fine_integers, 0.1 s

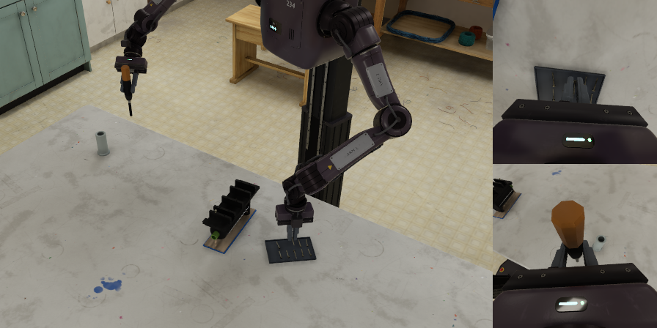R 465 -471 239, 54 54 -64, 71 -71 0, 28. L 351 326 31, 1 -1 -100, -87 49 -1, 6. Base. Camera 1302 1258 1332, -50 -62 -61, -78 62 1
46507,-47144,23872,-23896,-9888,-11187,2771,35109,32577,3124,-15818,27131,-164,607,0,0,0

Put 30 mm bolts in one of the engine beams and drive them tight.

46464,-47150,23959,-23893,-9891,-11201,42,36767,31079,5374,-17185,26455,-2675,352,0,5,3
